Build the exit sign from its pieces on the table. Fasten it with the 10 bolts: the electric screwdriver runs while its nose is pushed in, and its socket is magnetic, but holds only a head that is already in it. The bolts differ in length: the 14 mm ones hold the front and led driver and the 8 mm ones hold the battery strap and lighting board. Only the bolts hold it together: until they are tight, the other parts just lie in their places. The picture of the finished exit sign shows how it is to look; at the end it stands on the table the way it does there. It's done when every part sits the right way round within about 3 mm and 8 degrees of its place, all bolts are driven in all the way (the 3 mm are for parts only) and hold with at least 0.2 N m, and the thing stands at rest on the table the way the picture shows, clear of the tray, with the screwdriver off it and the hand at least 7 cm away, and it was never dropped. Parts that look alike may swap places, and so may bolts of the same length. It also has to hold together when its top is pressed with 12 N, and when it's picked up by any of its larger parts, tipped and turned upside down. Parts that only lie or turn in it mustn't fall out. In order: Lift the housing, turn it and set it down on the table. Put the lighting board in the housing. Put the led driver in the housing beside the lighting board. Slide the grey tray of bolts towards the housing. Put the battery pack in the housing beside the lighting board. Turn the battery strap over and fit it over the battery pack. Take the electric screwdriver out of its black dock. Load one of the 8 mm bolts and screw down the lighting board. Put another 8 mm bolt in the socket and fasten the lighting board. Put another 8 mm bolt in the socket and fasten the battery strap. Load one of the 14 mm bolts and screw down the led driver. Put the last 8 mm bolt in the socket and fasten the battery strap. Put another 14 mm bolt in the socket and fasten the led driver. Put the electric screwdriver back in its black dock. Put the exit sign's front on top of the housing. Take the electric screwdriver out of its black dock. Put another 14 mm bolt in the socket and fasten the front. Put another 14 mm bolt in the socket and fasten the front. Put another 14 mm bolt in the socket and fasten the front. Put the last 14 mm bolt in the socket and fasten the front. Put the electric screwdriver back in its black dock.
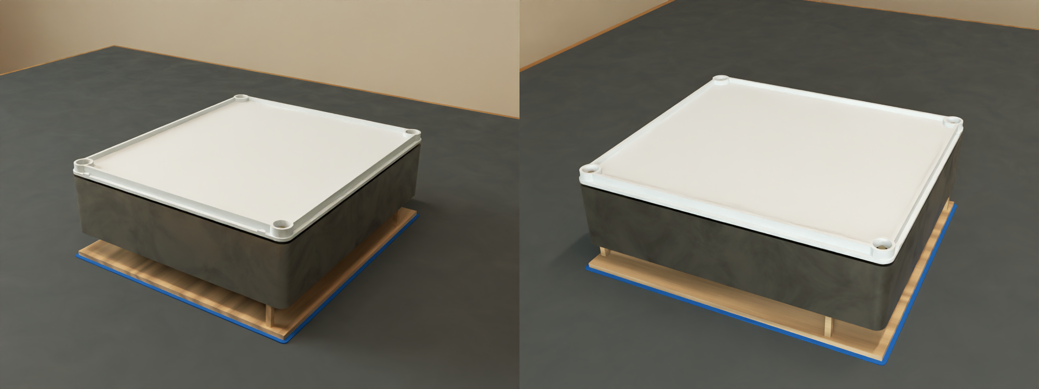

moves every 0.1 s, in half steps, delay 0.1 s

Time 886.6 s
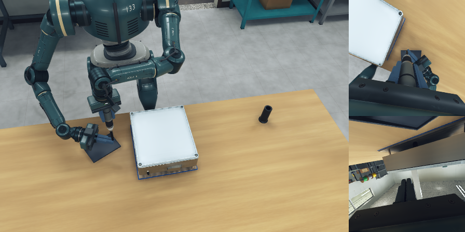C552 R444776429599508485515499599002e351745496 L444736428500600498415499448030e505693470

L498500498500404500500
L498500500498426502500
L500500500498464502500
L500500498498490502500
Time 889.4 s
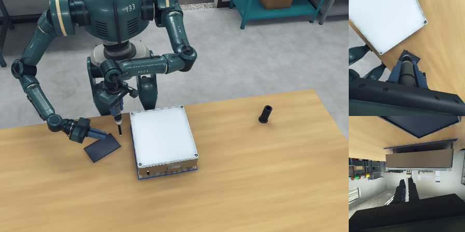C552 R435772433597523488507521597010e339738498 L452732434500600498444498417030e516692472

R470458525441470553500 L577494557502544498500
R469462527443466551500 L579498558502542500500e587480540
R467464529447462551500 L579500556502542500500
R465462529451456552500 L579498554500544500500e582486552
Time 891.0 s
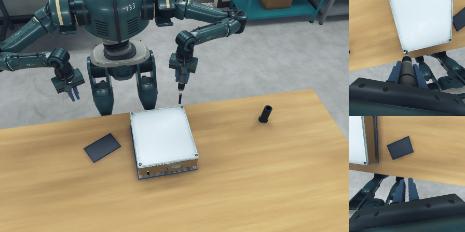C552 R404738456503600500417502444010e331702474 L518733481499600499404499527030e574687528

hold
hold
L500500500
L500500500
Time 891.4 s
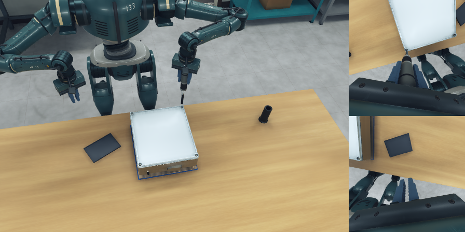C552 R404742456499600500419499441010e333703473 L519735482499600499405500531030e575687533

hold
hold
hold
hold
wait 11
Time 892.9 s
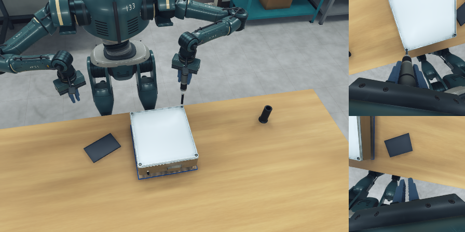C552 R404741456500600500419500441010e333703473 L519735482499600499405500531030e575687533

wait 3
L500500500
L500506496
L502510496
L500510496
L500506498
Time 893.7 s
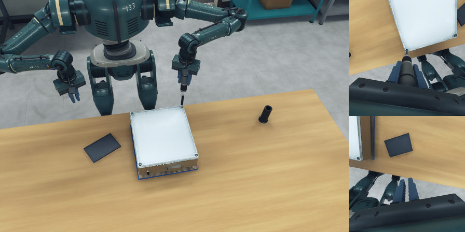C552 R404741456500600500419500441010e333703473 L520737482499600499405499531030e575687533

L498504500
L500504500
hold
hold
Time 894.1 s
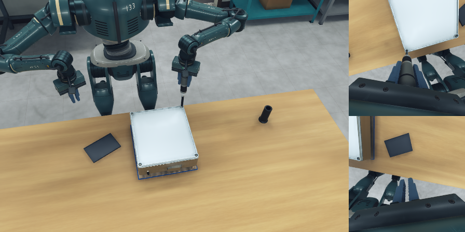C552 R404741456500600500419500441010e333703473 L520738481499600499405500531030e575688533

hold
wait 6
L500502500
L500506498
L500506500
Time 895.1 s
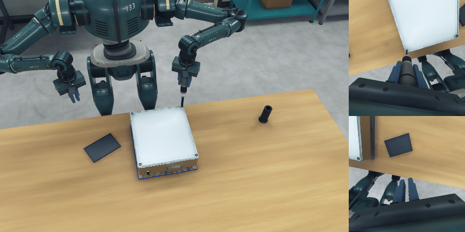C552 R404741456500600500419500441010e333703473 L520739481499600499405500531030e575688533

L500506500
hold
hold
hold
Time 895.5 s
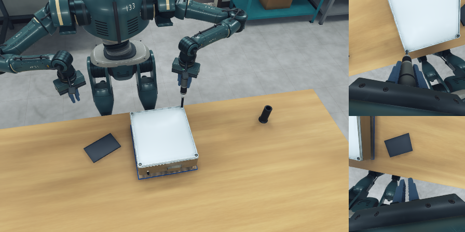C552 R404741456500600500419500441010e333703473 L520740481499600500405499531030e575688533

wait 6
L498500500
hold
hold
hold
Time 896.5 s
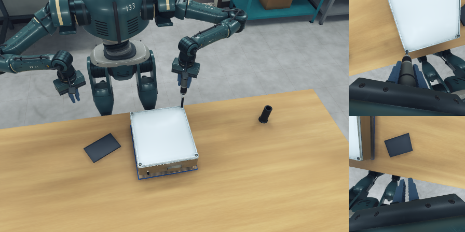C552 R404741456500600500419500441010e333703473 L520740481500600500405500531030e575689533

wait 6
L500502498
L500504498
L500506500
R500502500 L500506500
L500506500
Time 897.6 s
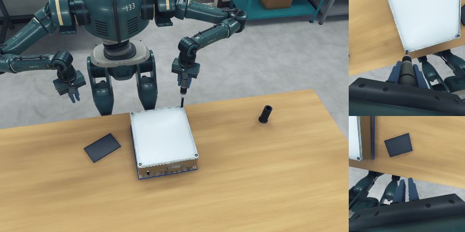C552 R404741456500600500419500441010e333703473 L520740481500600500405500531030e575689533

L500506500
L500508500
hold
hold
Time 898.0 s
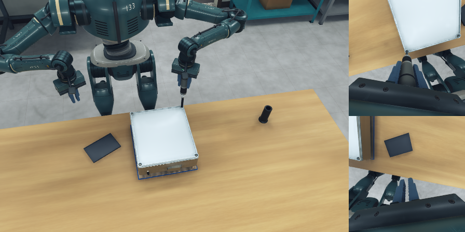C552 R404742456500600500419500441010e333704473 L520741481500600500405500531030e575689533

hold
L500508500
hold
hold
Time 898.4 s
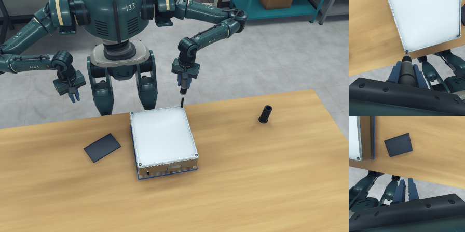C552 R404742456500600500419500441010e333704473 L520741481500600500405500531030e575689533

hold
L500508500
hold
hold
